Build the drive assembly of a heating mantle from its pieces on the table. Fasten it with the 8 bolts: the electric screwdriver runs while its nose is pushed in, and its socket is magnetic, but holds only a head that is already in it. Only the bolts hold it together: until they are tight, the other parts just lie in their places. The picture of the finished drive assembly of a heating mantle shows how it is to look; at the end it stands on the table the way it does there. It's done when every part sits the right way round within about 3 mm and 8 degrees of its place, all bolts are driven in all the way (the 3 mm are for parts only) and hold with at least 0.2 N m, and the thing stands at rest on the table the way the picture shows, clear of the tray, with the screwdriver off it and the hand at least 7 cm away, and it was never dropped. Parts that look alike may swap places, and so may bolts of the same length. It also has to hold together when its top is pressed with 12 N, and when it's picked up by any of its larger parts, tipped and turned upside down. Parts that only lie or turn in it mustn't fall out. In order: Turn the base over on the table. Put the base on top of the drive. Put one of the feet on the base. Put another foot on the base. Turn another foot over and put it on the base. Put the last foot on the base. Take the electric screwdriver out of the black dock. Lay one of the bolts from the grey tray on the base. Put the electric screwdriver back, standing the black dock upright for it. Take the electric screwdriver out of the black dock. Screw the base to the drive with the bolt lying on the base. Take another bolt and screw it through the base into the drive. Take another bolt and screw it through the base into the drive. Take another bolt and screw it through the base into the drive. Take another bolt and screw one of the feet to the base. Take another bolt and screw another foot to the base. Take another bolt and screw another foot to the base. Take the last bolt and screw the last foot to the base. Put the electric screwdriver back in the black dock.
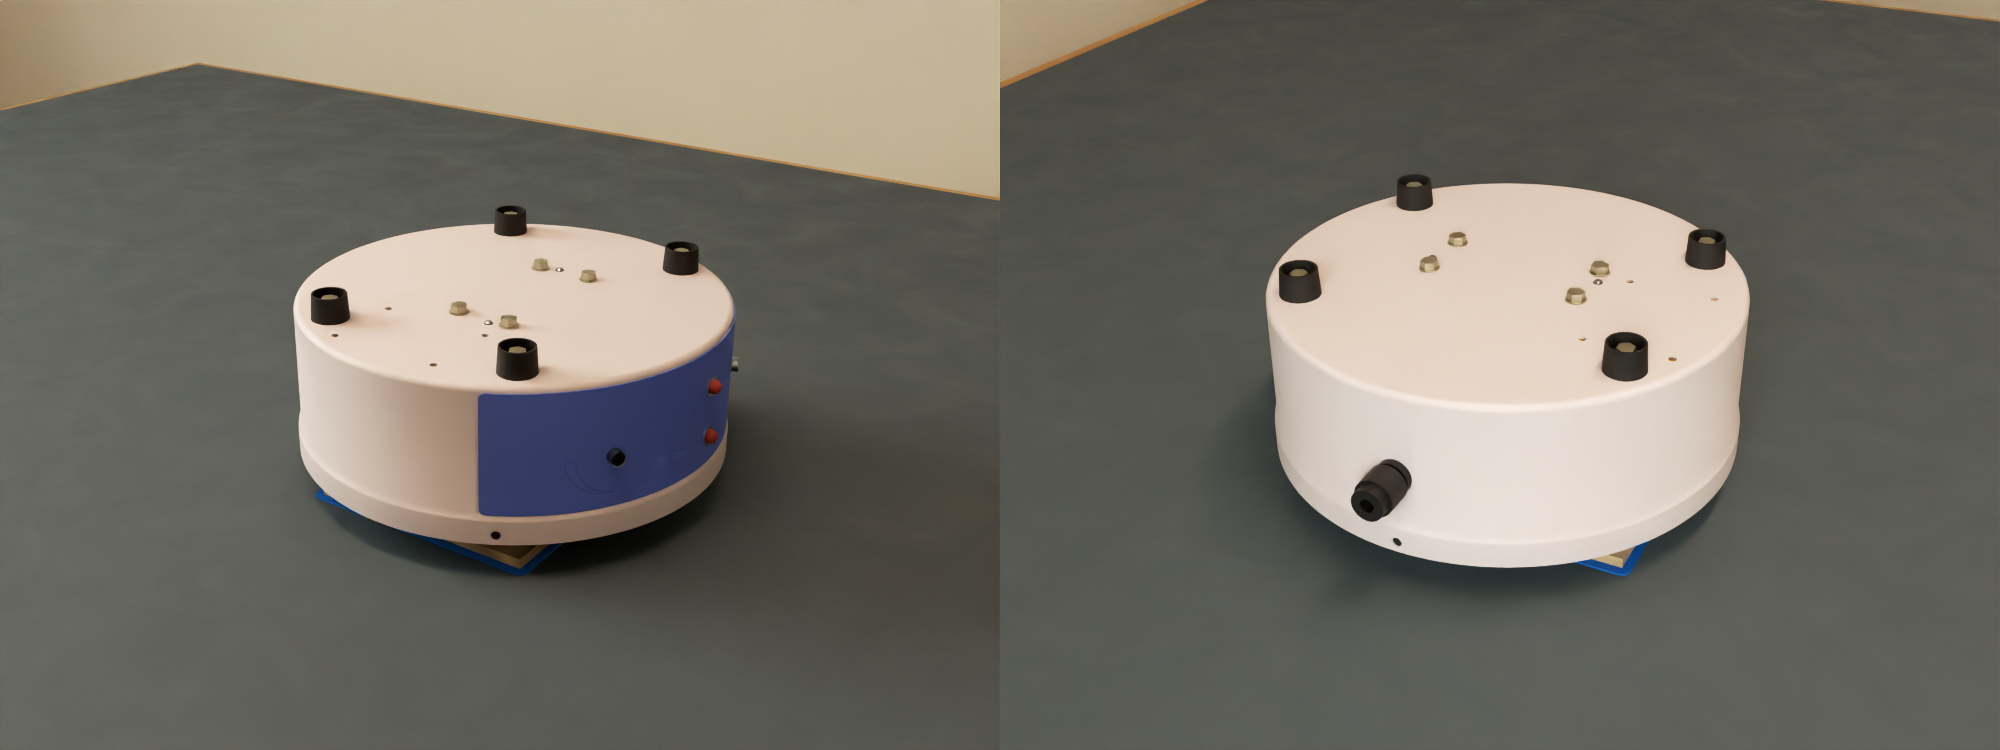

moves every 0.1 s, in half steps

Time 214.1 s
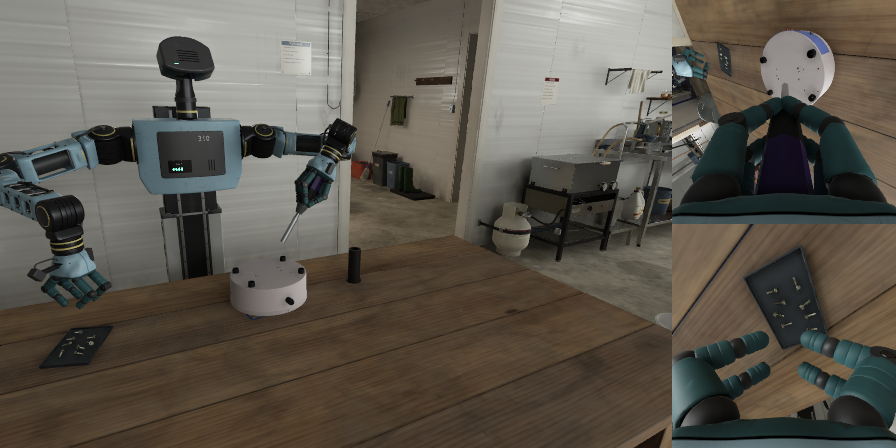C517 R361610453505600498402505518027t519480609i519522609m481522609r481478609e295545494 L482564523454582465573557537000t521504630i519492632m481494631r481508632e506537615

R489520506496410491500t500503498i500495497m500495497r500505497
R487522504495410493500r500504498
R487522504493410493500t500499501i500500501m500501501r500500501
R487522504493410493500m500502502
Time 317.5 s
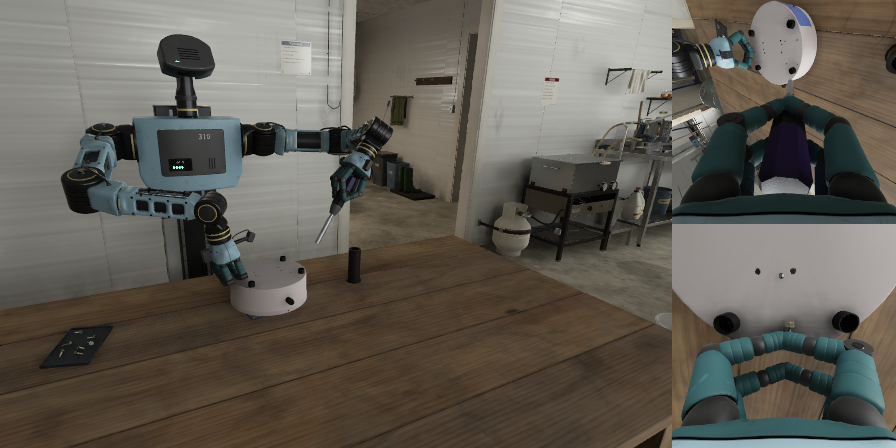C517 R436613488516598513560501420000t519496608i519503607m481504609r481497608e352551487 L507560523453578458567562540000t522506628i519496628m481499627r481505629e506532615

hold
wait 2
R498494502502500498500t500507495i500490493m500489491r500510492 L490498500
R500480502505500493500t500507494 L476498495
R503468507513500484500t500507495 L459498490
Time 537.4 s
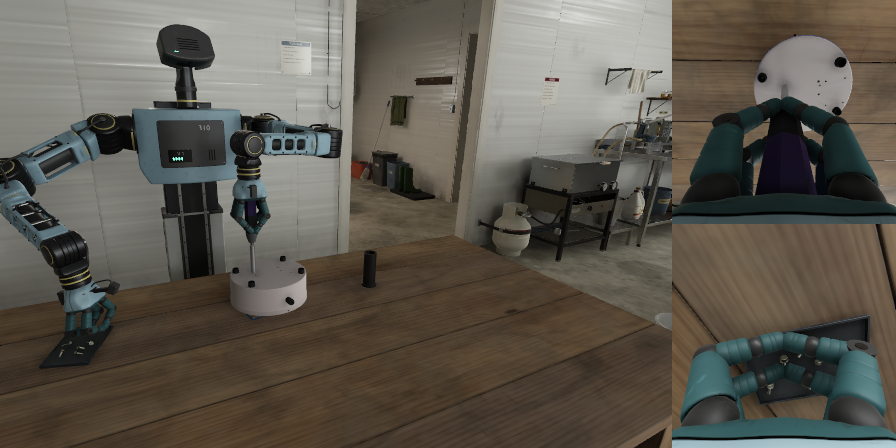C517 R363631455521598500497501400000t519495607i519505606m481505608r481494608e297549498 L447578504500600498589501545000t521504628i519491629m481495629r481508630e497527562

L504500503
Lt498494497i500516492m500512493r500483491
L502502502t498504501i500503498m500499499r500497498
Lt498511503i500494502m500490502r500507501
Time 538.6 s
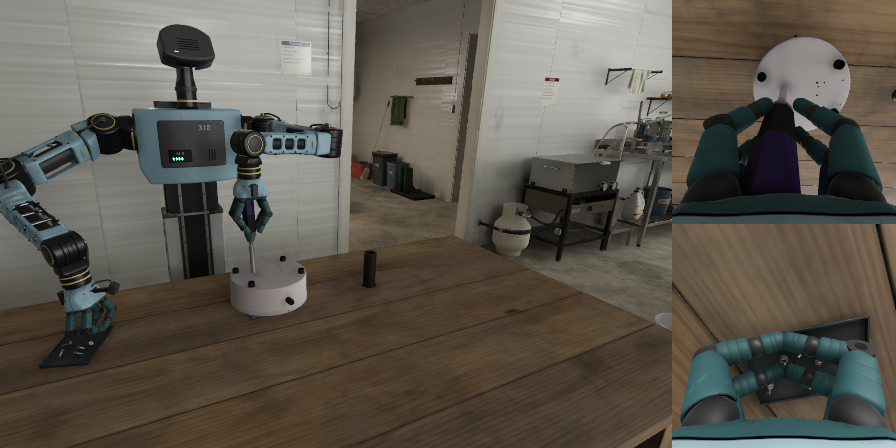C517 R363631455521598500497501400000t519495607i519505606m481505608r481494608e297549498 L448578504500600499587500550020t518517631i519480632m481481631r481516631e497527563

L500502508500478500500i500500501m500500501
L500502508500484500500i500502500m500505500
Li500504499m500506499
Li500504499m500505499
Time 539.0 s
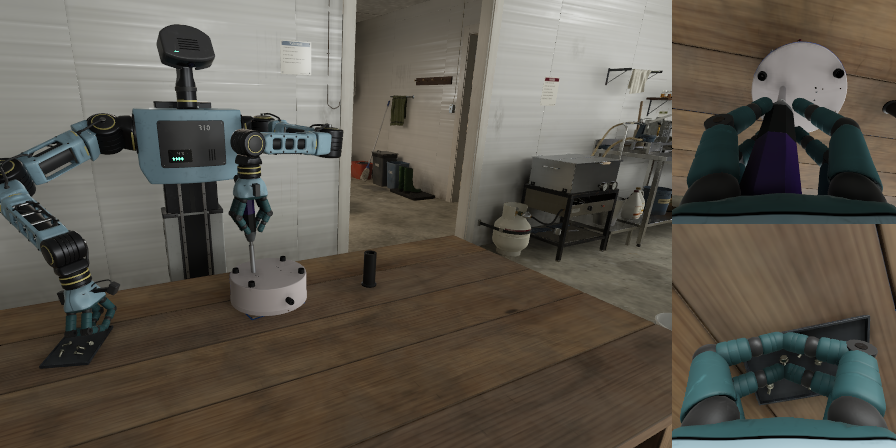C517 R363631455521598500497501400000t519495607i519505606m481505608r481494608e297549498 L448578505500600499581500558019t518516631i519480632m481480632r481516631e497527563

Lr500498499
Lt500497499i500508497m500508497r500493497
Lt500493498i500514495m500514495r500487495
Lt500488495i500521491m500522491r500481492
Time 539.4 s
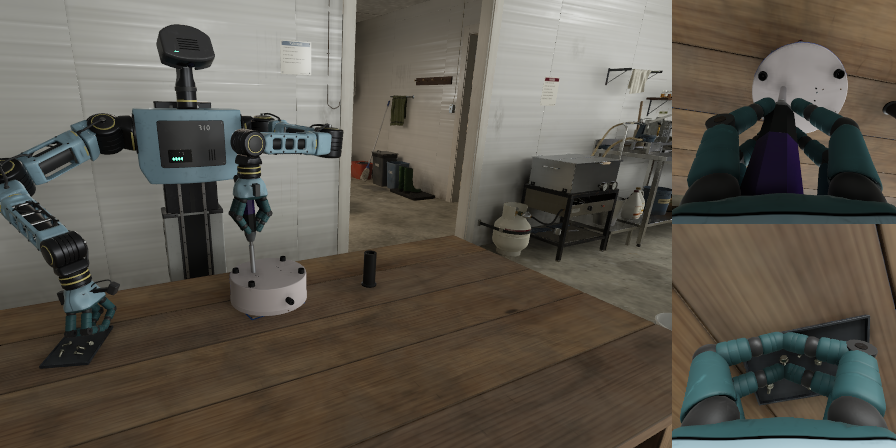C517 R363631455521598501497501400000t519495607i519505606m481505608r481494608e297549498 L447578505500600499581501559013t518513630i519484631m481483631r481510629e497527563

Lt500486493i500526487m500527486r500479489
Lt500491496i500522489m500523489r500484492
Lt500493497i500520490r500486493
Lt500491496i500523488m500524488r500483491
Lm500525487r500483490
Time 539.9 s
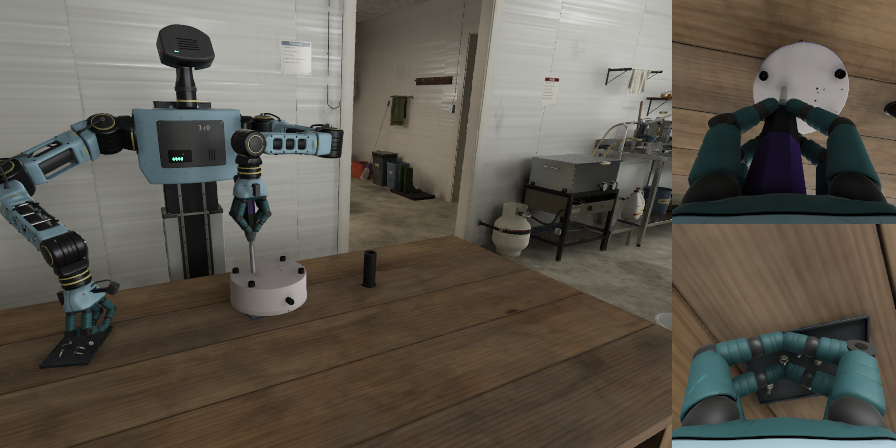C517 R363631455521598501497501400000t519495607i519505606m481505608r481494608e297549498 L447578505499600498581502559006t519509628i519487630m481486630r481506628e497527563

Li500524487
hold
hold
hold
hold
hold
hold
hold
hold
hold
Lr500482490
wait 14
Li501524487
Li501524487m501525487
Li501524487m501525487r501482490
Li501524487m501525487r501482490
Li501524487m501524487r501482490
Li501524487m501524487r501482490
Li501524487m501525487r501482490
Li501524487m501525487r501482490
Li501524487m501525487r501482490
Li501524487m501524487r501482490
Li501524487m501524487r501482490
Li501524487m501525487r501482490
Li501524487m501525487r501482490
Lt499492497i501524487m501525487r501482490
Li501524487m501525487r501482490
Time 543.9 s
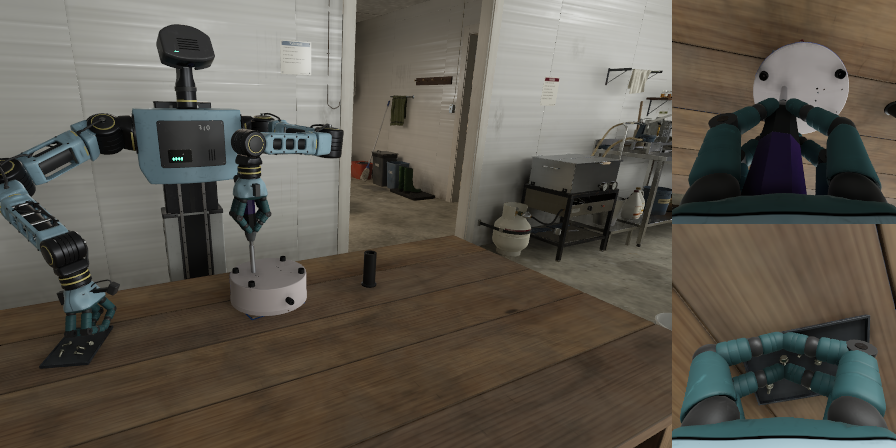C517 R363631455521598501497501400000t519495607i519505606m481505608r481494608e297549498 L447578505499600498581502559006t519509628i519487630m481486630r481506628e497527563

Li501524487m501524487r501482490
Li501523487m501524487r501482489
Li501523487m501524487r501482489
Lt500491496i501523487m501524487r501482489
Li501523487m501524487r501482489
Li501523487m501524487r501482489
Li501523487m501525487r501482489
Li501523487m501525487r501482489
Li501523487m501524487r501482489
Li501523487m501524487r501482489
Li501523487m501524487r501482489
Li501523487m501525487r501482489
Li501523487m501525487r501482489
Li501523487m501524487r501482489
Li501523487m501524487r501482489
Li501523487m501524487r501482489
Li501523487m501525487r501482489
Li501523487m501525487r501482489
Li501524487m501525487r501482489
L502498502i501524487m501524487r501482489
Lt500495498i501515493m501515493r501489494
L501496504t500499500i500503499m500503499r500498499
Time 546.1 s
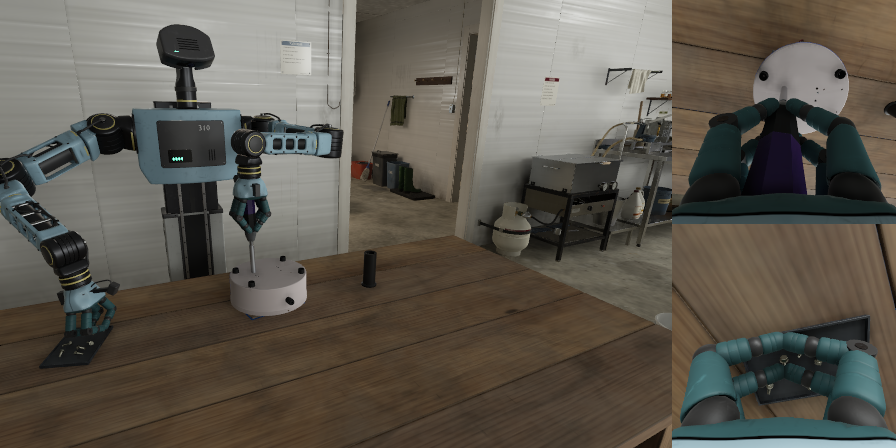C517 R363631455521598501497501400000t519495607i519505606m481505608r481494608e297549498 L447578505499600499581501559006t519510629i519487630m481486630r481506628e497527563

Lt500502500i500498500m500498500r500502500
Lt500503500i500498500m500498500r500502500
L502498502t500502500
R500498502
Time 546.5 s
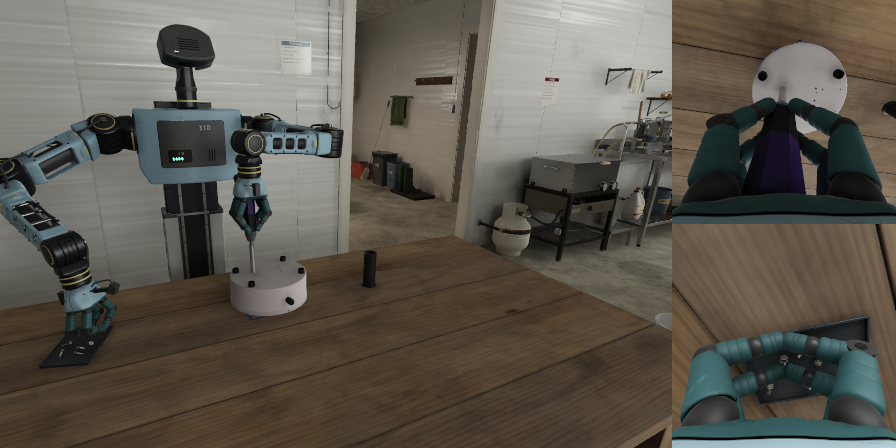C517 R363631455521598501497501400000t519495607i519505606m481505608r481494608e297549498 L447577505500600499581501559012t519512629i519484631m481483631r481508628e497527563

Li500501499m500501499
hold
L500500502500504500500m500502499
L501498504500514500500
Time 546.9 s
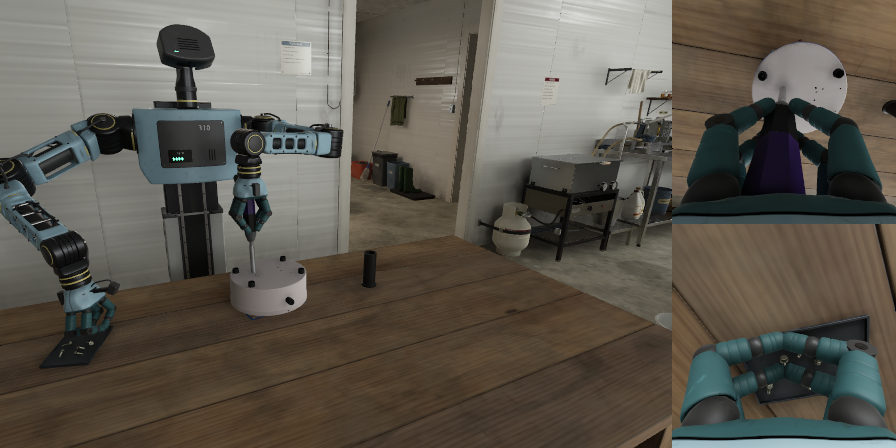C517 R363631455521598501497501400000t519495607i519505606m481505608r481494608e297549498 L447577505500600499582500557012t519512629i519483631m481482631r481509628e497527563

L501498504500526500500i500502499
L499500504498534500500m500502499
L500500502498536500500
L500500502500538500500i500503499
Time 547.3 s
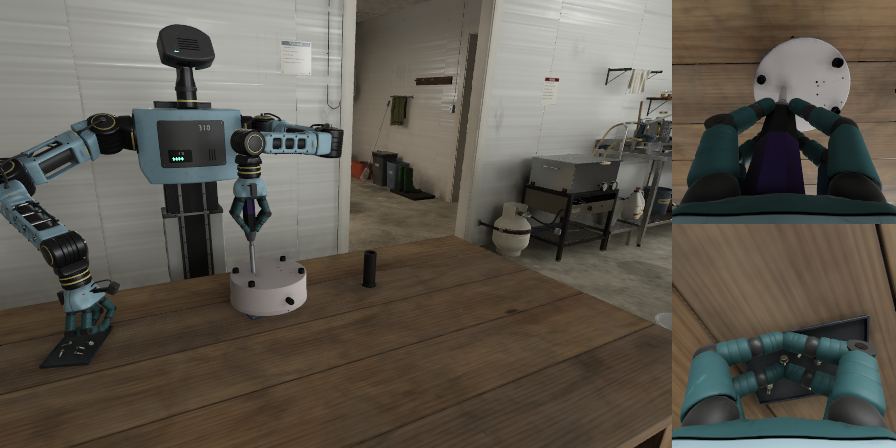C517 R363630455521598501497501400000t519495607i519505606m481505608r481494608e297549498 L447577505500600498592501540013t519512629i519483630m481483630r481509628e497527563

L500500502500538498500m500502500
L500500502500538498500
L499500504500536500500i500503499
L499500504500532500500
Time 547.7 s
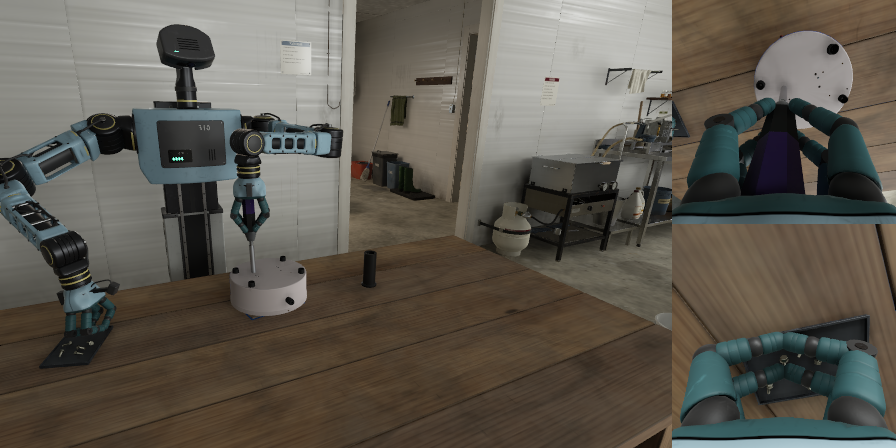C517 R363631455521598501497501400000t519495607i519505606m481505608r481494608e297549498 L447577505500600498598500518012t519512629i519483630m481484630r481510628e497527563

L499500504500524500500i500504498r500499499
hold
Lm500501500
hold
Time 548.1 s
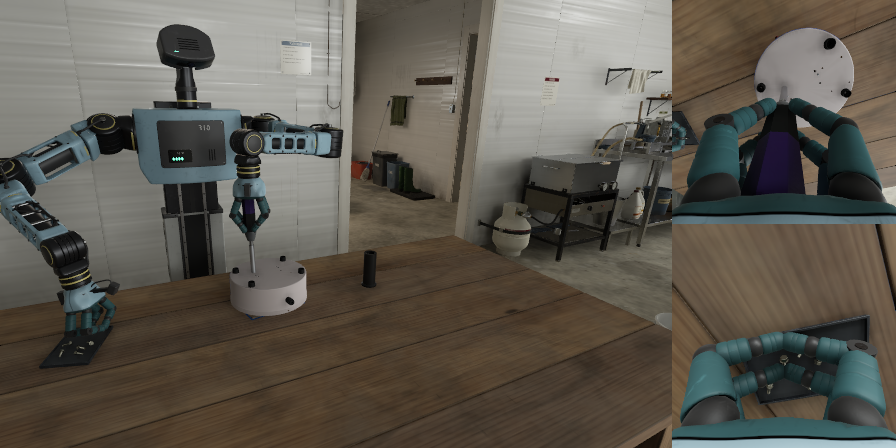C517 R363631455521598501497501400000t519495607i519505606m481505608r481494608e297549498 L447578505500600498599500510012t519512629i519484630m481484631r481510628e497527563

Lt500503502i500501500r500504502
Lt500500501i500505499m500507498r500498501
Lt500495498i500511496m500513495r500492497
Lt500502501i500500501m500500501r500504502
Lm500498501r500506502
Li500498502r500507503
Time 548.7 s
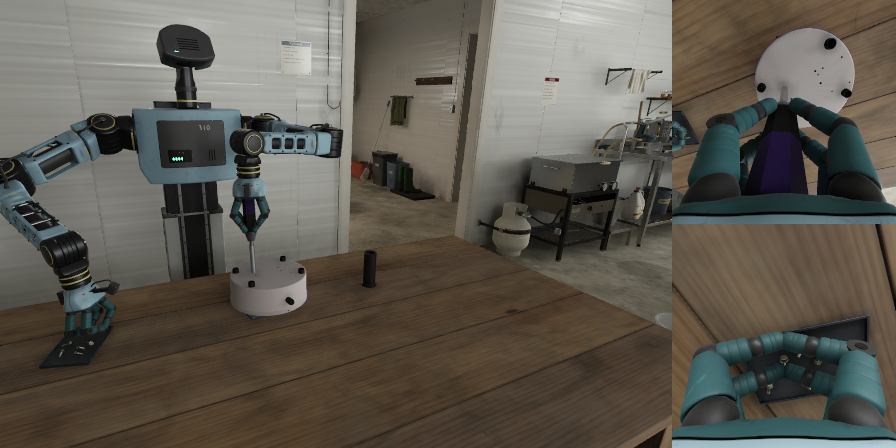C517 R363631455521598501497501400000t519495607i519505606m481505608r481494608e297549498 L447577505500600498599500510013t519514631i519485631m481485631r481513630e497527563

Lr500504501
Lm500499500r500501500
hold
L501500504
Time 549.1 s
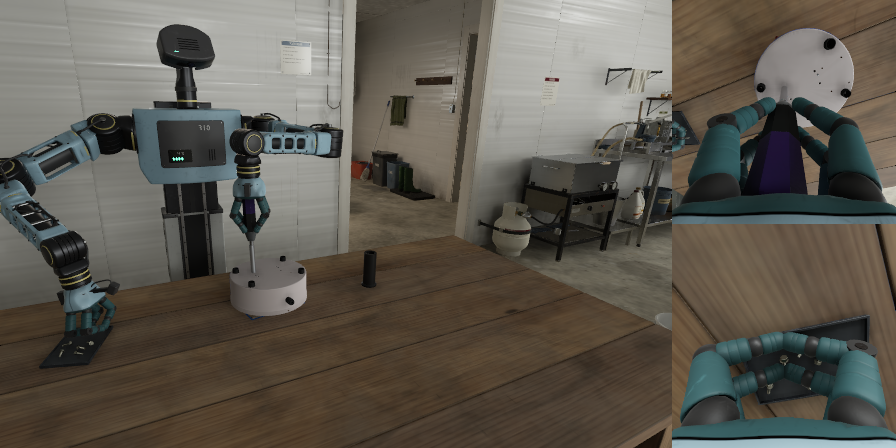C517 R363631455521598501497501400000t519495607i519505606m481505608r481494608e297549498 L447577505500600498599500510016t519516631i519484632m481484631r481516631e497527563

hold
hold
Li500501499
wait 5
Li500501500m500501500
hold
hold
hold
hold
Li500502500
hold
hold
Lm500501500
Li500501499
hold
hold
Lm500501500
Lt500502500i500499499m500499500r500502500
L502496502
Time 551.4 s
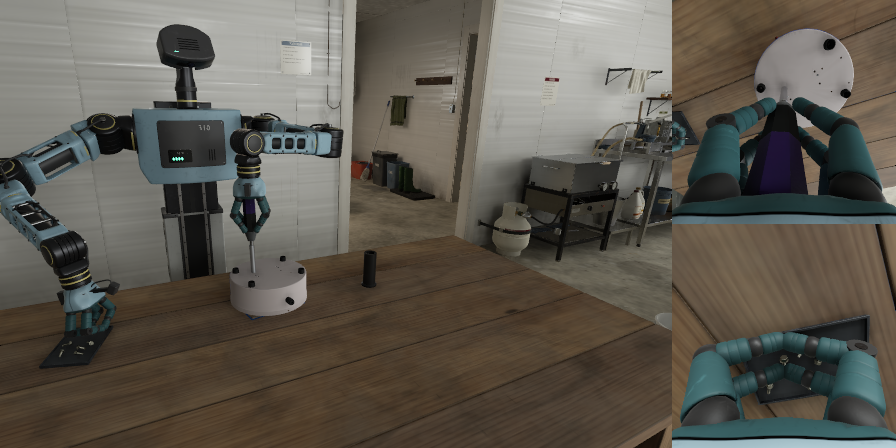C517 R363631455521598501497501400000t519495607i519505606m481505608r481494608e297549498 L447577505500600498599500510016t519517631i519484631m481484631r481516631e497527563

L502492502m500498500
Li500499500
Li500499501
hold
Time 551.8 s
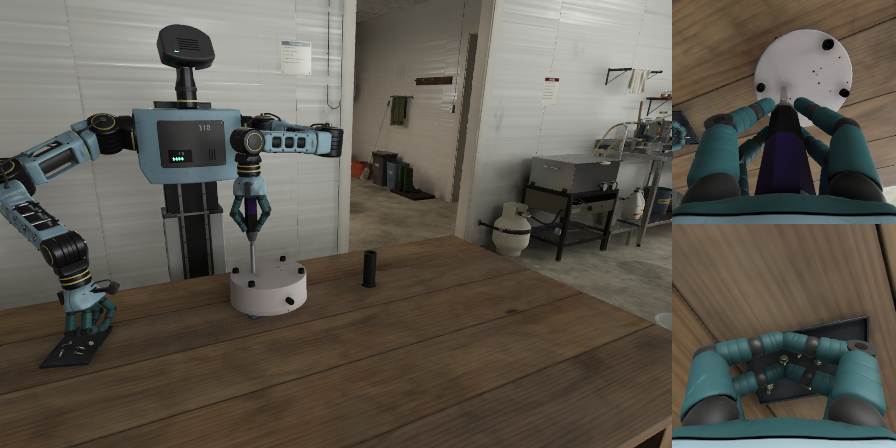C517 R363631455521598501497501400000t519495607i519505606m481505608r481494608e297549498 L448577505500600498599500510019t519518631i519483631m481482631r481518631e497526563

hold
L500498502500490500500
L500500502500480500500
L500500502500472500500
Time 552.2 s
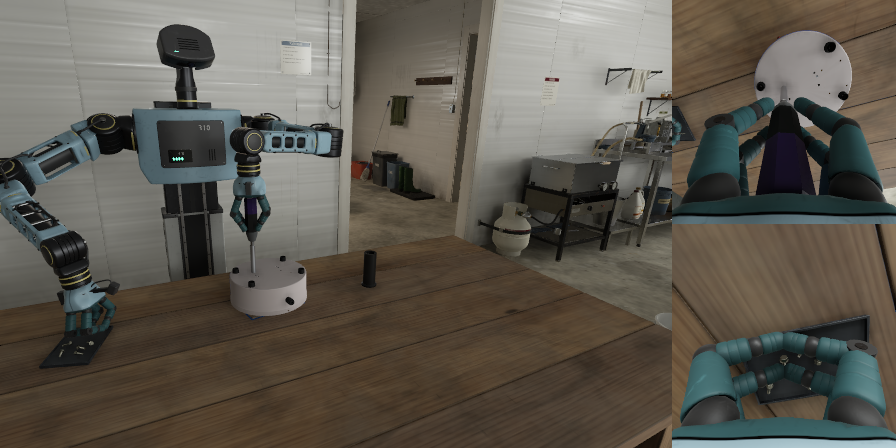C517 R363631455521598501497501400000t519495607i519505606m481505608r481494608e297549498 L448577505500600499598500518019t519518631i519482631m481482631r481518631e497526563

L500500502500468500500
L500498502500466500500
L500498502500466500500
L502500502500470502500
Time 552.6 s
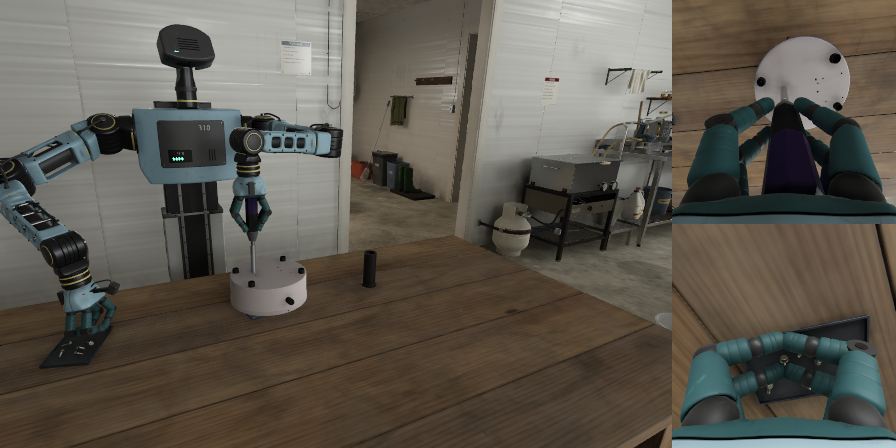C517 R363631455521598501497501400000t519495607i519505606m481505608r481494608e297549498 L447577505501600499593500537019t519518631i519482631m481482631r481518631e497527563

L502500502500476502500
hold
L499498504500494500500
hold
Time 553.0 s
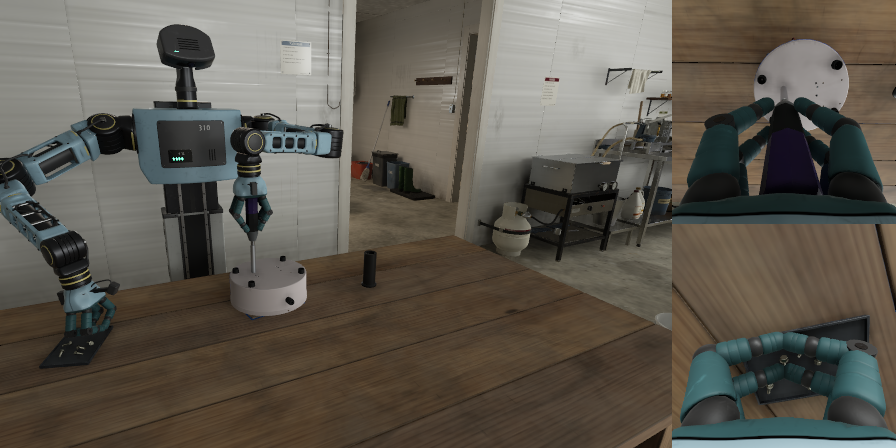C517 R363631455521598501497501400000t519495607i519505606m481505608r481494608e297549498 L447577505500600499589500545019t519518631i519482631m481482631r481518631e497527563

hold
hold
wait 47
L502498500t500499500i500501500m500501500r500499500
L502496500
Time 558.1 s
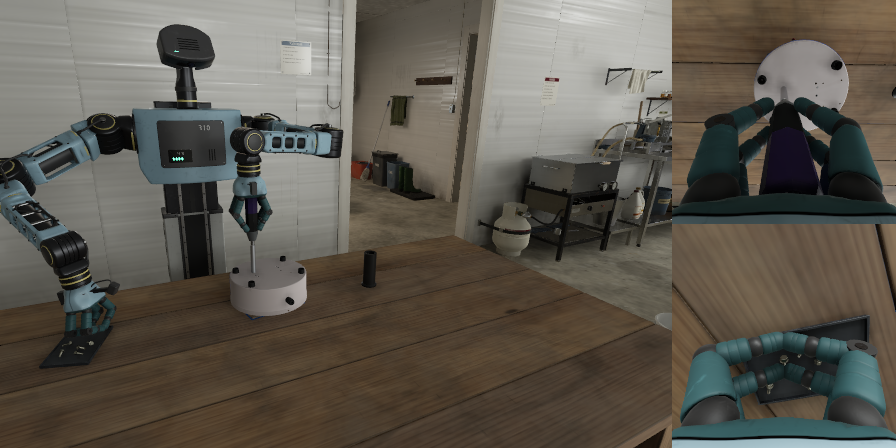C517 R363631455521598501497501400000t519495607i519505606m481505608r481494608e297549498 L447577505500600499589500545019t519518631i519482631m481482631r481518631e497527563

L504494499t500497499i500504499m500505499r500496499
L504492499t500491497i500513495m500513495r500487495
L504490499t500486495i500521491m500521491r500480492
Li500517492m500517492
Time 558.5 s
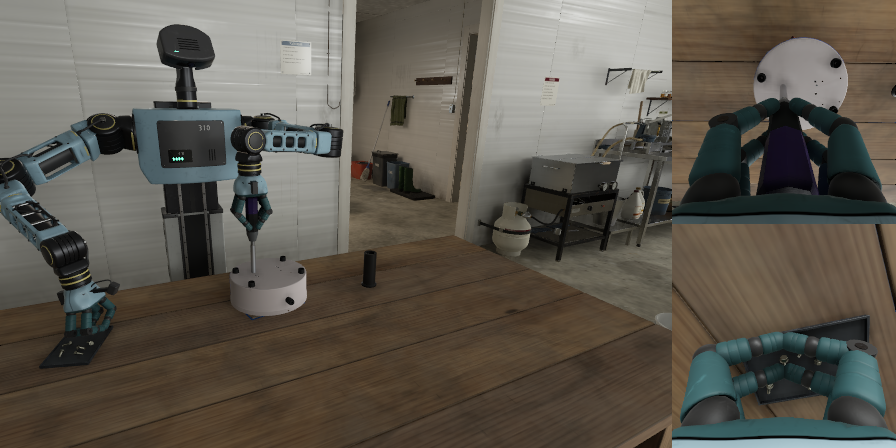C517 R363631455521598501497501400000t519495607i519505606m481505608r481494608e297549498 L448576504500600499589500545006t519511629i519489629m481490629r481511629e497527563

Lt499494498i500511496m500510496r500489496
Lt499497499i500507498m500505498r500493498
Lt499495499i500510497m500508497r500491497
Li500510496
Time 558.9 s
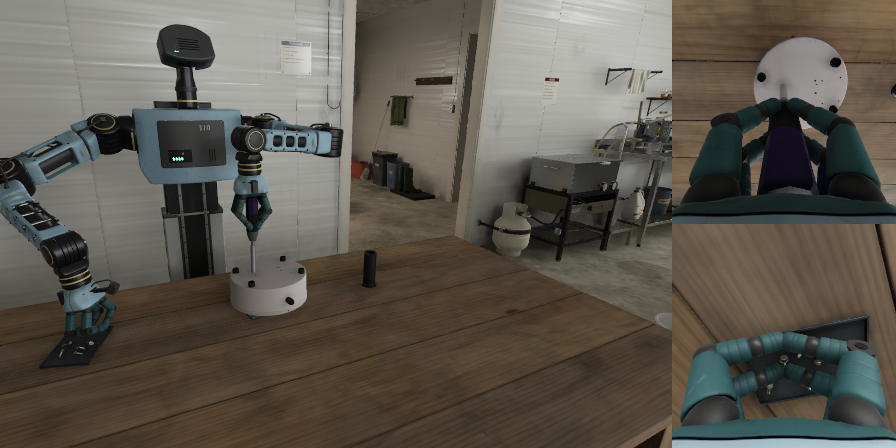C517 R363630455521598500497501400000t519495607i519505606m481505608r481494608e297548498 L448575504500600499589500545005t519511630i519489630m481490629r481511630e497526563

Lt500490496i500516493m500515493r500485493
Lt500488495i500518491m500517492r500482491
Lt499485493i500523488m500522489r500478488
Lt499485493i500524487m500522488r500477487
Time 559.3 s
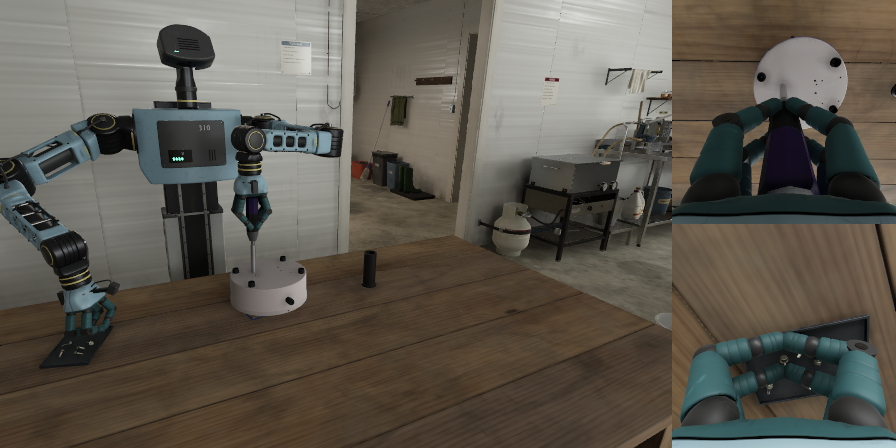C517 R363631455521598501497501400000t519495607i519505606m481505608r481494608e297549498 L448575504500600499589500545003t520509630i519490630m481492629r481510630e497526563

Lm500522488
Lr500477487
hold
hold
Lm500522487
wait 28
L500498502t499488494i500520489m500519490r500480489
Lt499495498i500509496m500508496r500490496
Lt499504501i500498501m500496501r500502501
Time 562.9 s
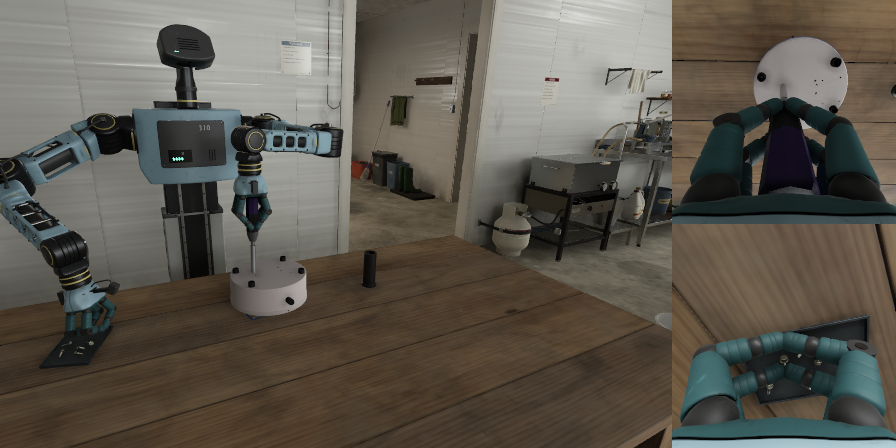C517 R363631455521598501497501400000t519495607i519505606m481505608r481494608e297549498 L448576504500600499589500545002t520509630i519491630m481493630r481510630e497527563

Lt499506501i500494501m500492501r500505501
Lt499506501i500494501m500492501r500506501
Lt499505501i500494501m500492502
Lt499504501m500495501r500504501
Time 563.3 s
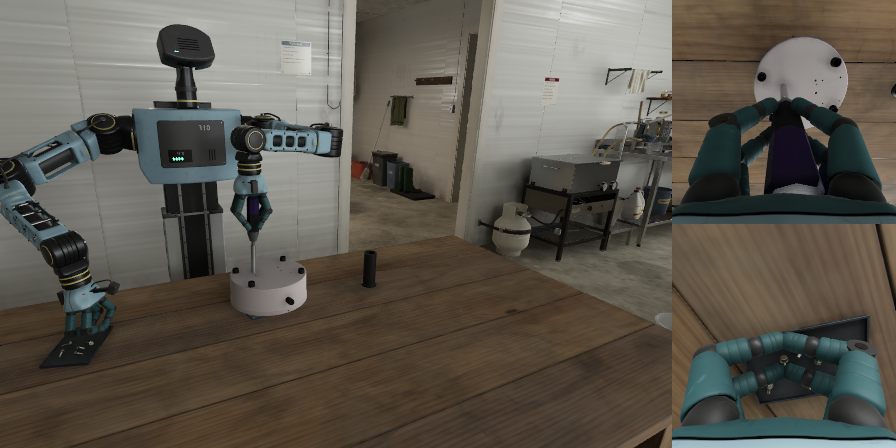C517 R363631455521598501497501400000t519495607i519505606m481505608r481494608e297549498 L448575504500600499589500545014t519516631i519485631m481485631r481515631e497526563

Li500499500m500499500r500503500
L499502504i500501500m500501500
L499506504t499500500m500502500r500501500
L499508504t500497499i500505499m500505499r500495499
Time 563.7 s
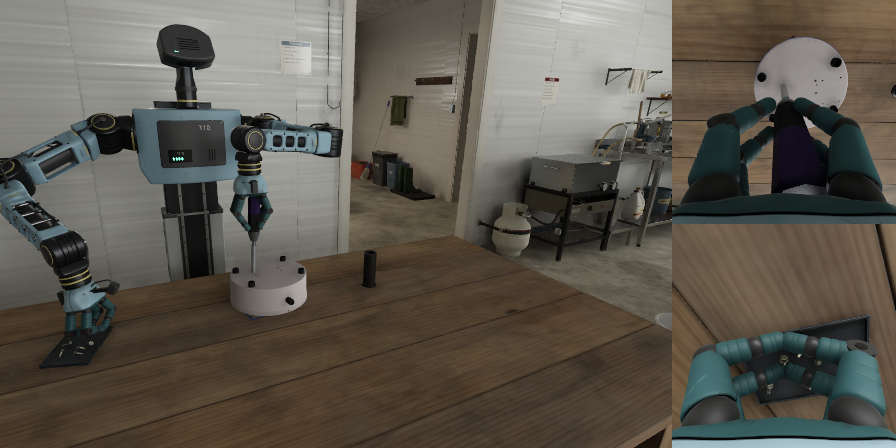C517 R363631455521598500497501400000t519495607i519505606m481505608r481494608e297549498 L448575504500600499589500545017t519517631i519484631m481484631r481517631e497526563

L498510502t500493498i500510497m500509497r500490497
L498510502t500491497i500513495m500513495r500486495
Li500509496m500509496r500491497
Lt500497500i500506498m500504499r500496499
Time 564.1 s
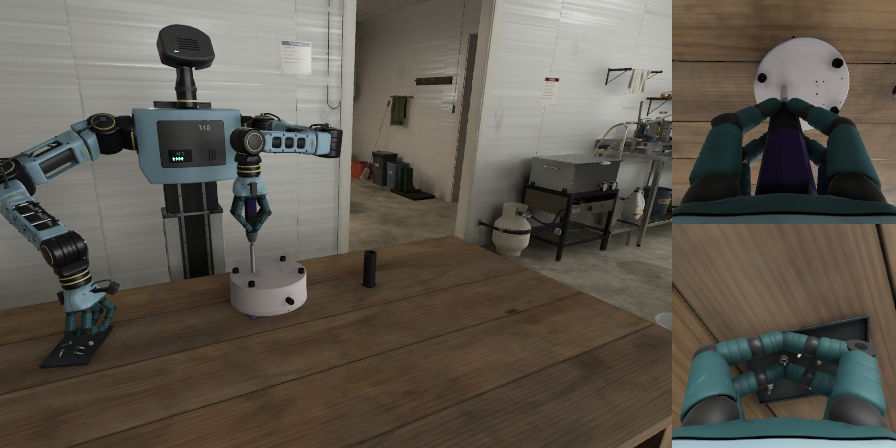C517 R363631455521598501497501400000t519495607i519505606m481505608r481494608e297549498 L447577504500600499589500545004t520510629i519489630m481492629r481510629e497527562

Lt499501501i500504499m500501500r500497500
Lt499500500i500505498m500502500r500495499
Lt498500500i500508497m500502499r500493498
Lt498499500i500505498m500502499r500496498
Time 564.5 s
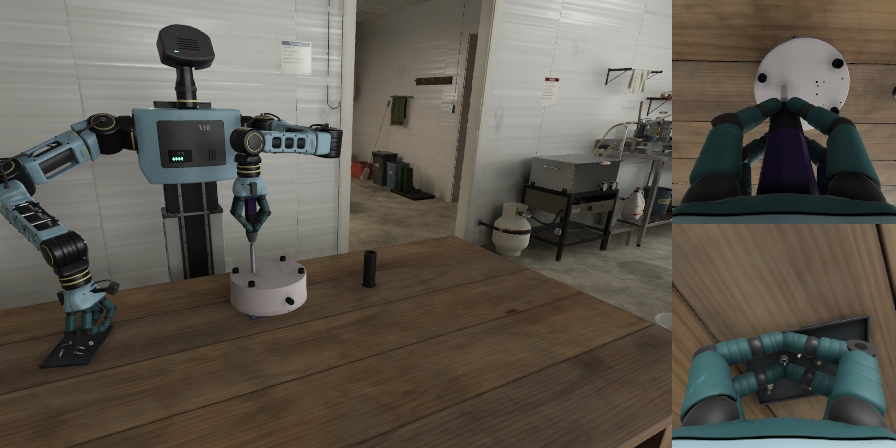C517 R363631455521598500497501400000t519495607i519505606m481505608r481494608e297549498 L447577504500600499589500545005t520511629i519490630m481491629r481510630e497527562

Lt499498500r500496499
Lt499494498i500511496m500508497r500490496
Lt499489496i500518492m500515493r500483492
Lt499486493i500523487m500520489r500478488
Li500523487m500521489r500478488
Lt499486493i500524486r500478487
Li500523487m500520489
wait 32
L502502502
L502500502t499487494
Lt499490496i500519490m500516492r500482491
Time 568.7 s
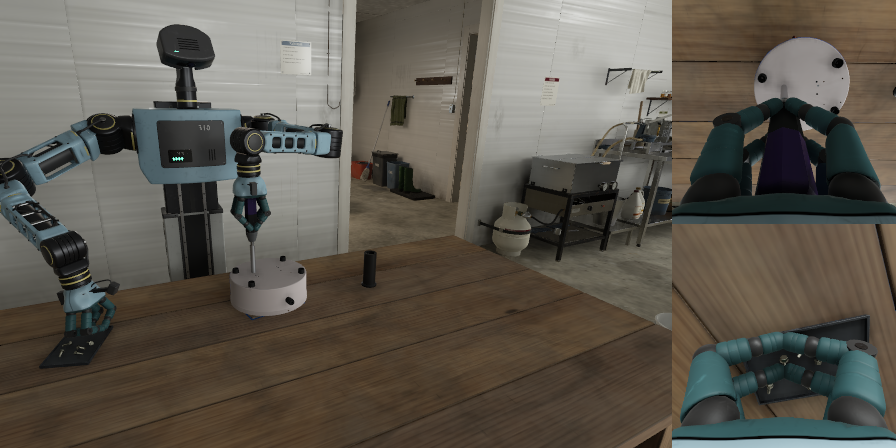C517 R363631455521598500497501400000t519495607i519505606m481505608r481494608e297549498 L447576504500600499589500545001t520509629i519491630m481493629r481508629e497527562

Lt499499499i500507496m500504498r500494497
Lt499507502i500495501m500492502r500506501
Lt499508502i500491501m500490502r500509501
Lt499508502i500491501m500489502r500510501
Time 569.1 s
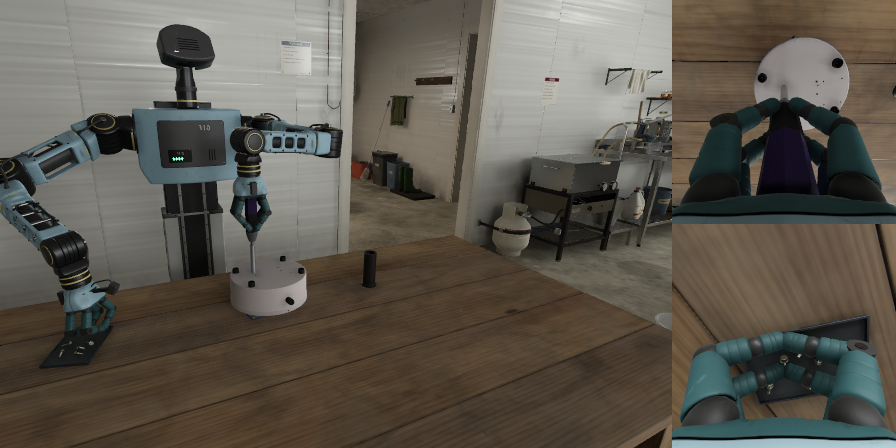C517 R363630455521598500497501400000t519495607i519505606m481505608r481494608e297549498 L447576504500600499589500545008t520512630i519488630m481490629r481511630e497527562

Lt499508502i500491502m500489503r500510502
Lt499506501i500495501m500492502r500507502
Lt499501500i500499500m500499500r500502501
Lt500498500i500501500r500499500
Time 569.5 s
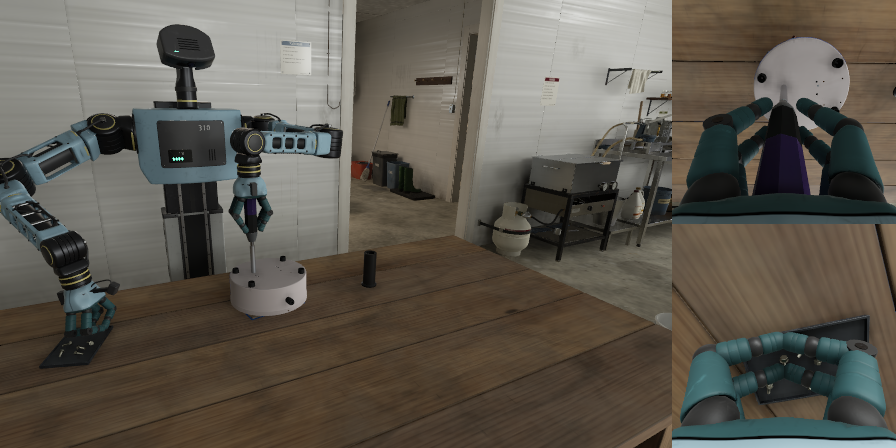C517 R363630455521598501497501400000t519495607i519505606m481505608r481494608e297549498 L448577504500600499589500545023t518520631i519481631m481480631r481520632e497527562

Li500502500r500497500
Lm500502500
hold
L500500502500496500500
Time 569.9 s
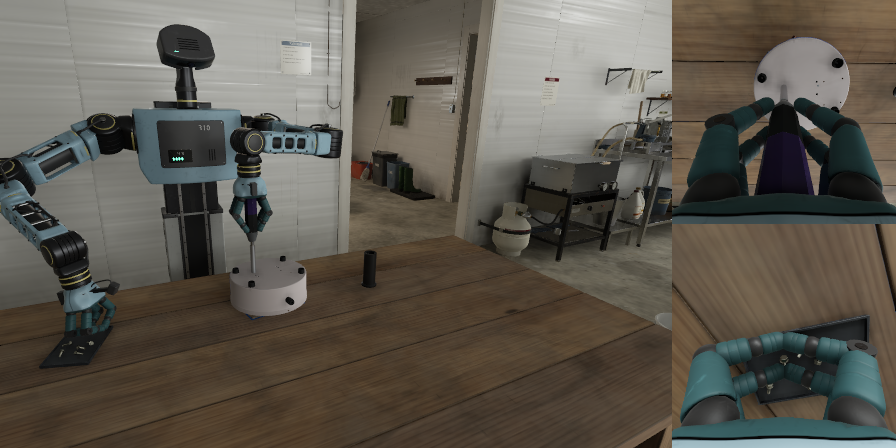C517 R363631455521598501497501400000t519495607i519505606m481505608r481494608e297549498 L448577504500600499589500545019t519518631i519482631m481482631r481518632e497527563

L499502504498490500500
L499502504498486500500
L502502502498484500500
L502502502500484500500
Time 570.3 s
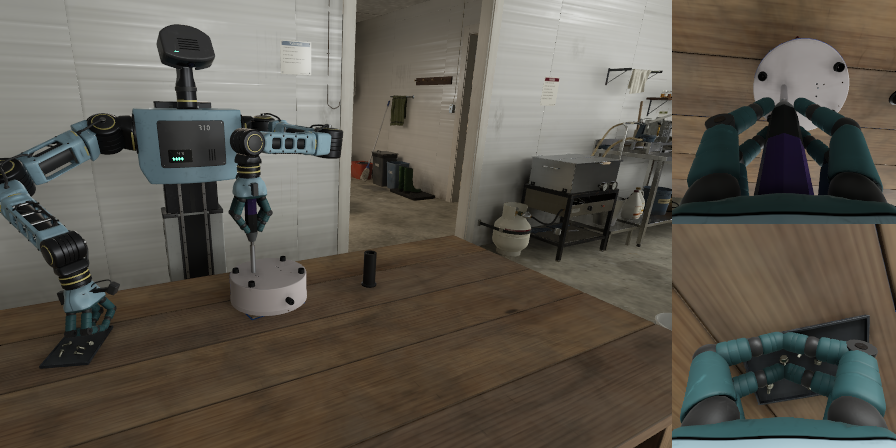C517 R363630455521598501497501400000t519495607i519505606m481505608r481494608e297549498 L447577504500600498586500551019t519518631i519482631m481482631r481518632e497527563

L502502502500486500500
L501502504500490500500
hold
hold
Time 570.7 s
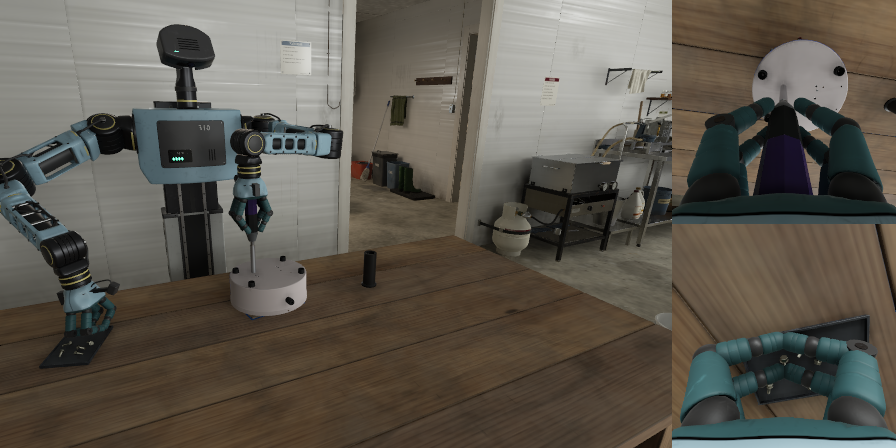C517 R363631455521598500497501400000t519495607i519505606m481505608r481494608e297549498 L448577504501600499582500557019t519518631i519482631m481482631r481518632e497527563

L500500502
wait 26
Lt500498499i500503499m500503499r500497499
Lt500494498i500508497m500508497r500491497
Lt500490496i500514494m500514494r500485494
Lt500487495i500520491m500521491r500478490
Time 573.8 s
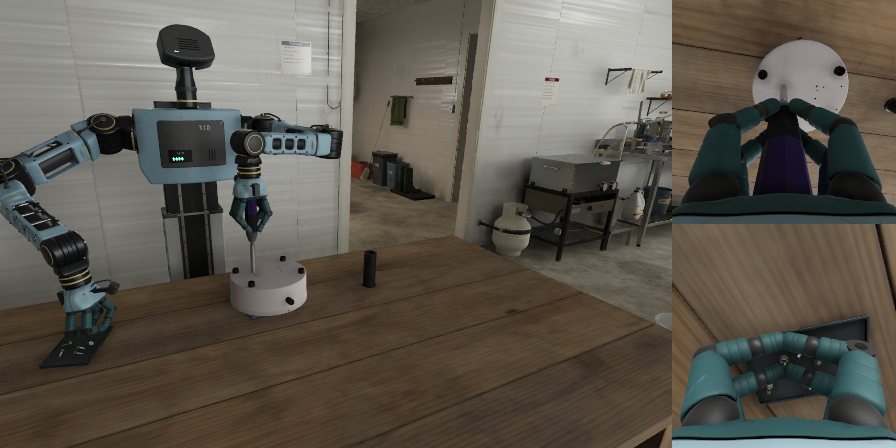C517 R363631455521598501497501400000t519495607i519505606m481505608r481494608e297549498 L448578504501600499582500557005t519511629i519489629m481487630r481514630e497528563

Lt500486494i500522489m500524488r500475487
Lm500523489r500475487
Lt500489495i500520490m500523488r500476487
Lr500476487
Lr500476487
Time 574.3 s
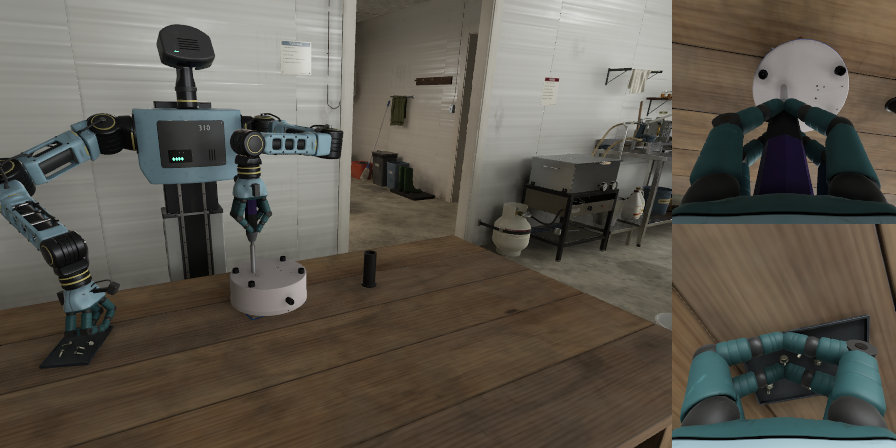C517 R363631455521598501497501400000t519495607i519505606m481505608r481494608e297549498 L447578504500600498582501557000t519507628i519492628m481490629r481511630e497528563

Li500520489
Lt499490495
hold
hold
hold
hold
hold
hold
hold
hold
hold
hold
hold
hold
hold
hold
hold
hold
hold
hold
hold
hold
hold
hold
hold
hold
hold
hold
hold
hold
Lr500476487
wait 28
R509490508500498500500 L501488504
R522478514500496500500 L501474504
R542462525500490500500 L510458510500502500500
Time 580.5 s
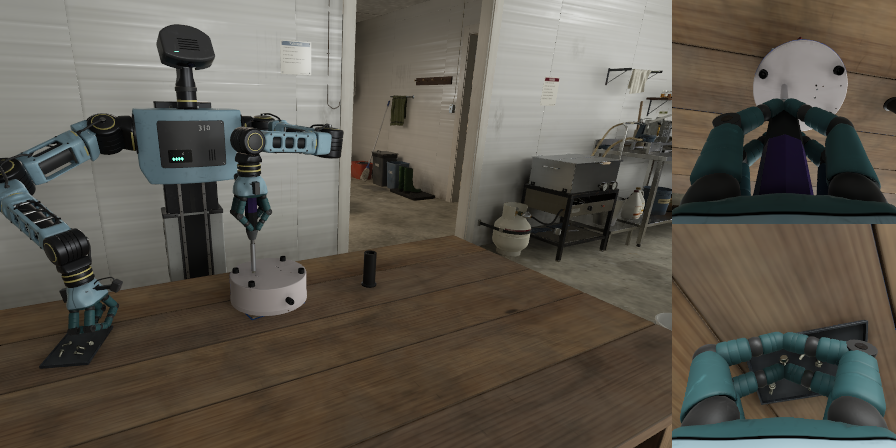C517 R365628456520598501499501400000t519495607i519505606m481505608r481494608e297548498 L448575504500600498582501557000t519507628i519493628m481490629r481511630e497527563

R563448535500486502500 L527452518500504500500
R580442540500482502500 L548456526500506500500
R590442542500480502500 L565462533500508500500m500522488
R596444543500478500500 L574468539500510500500
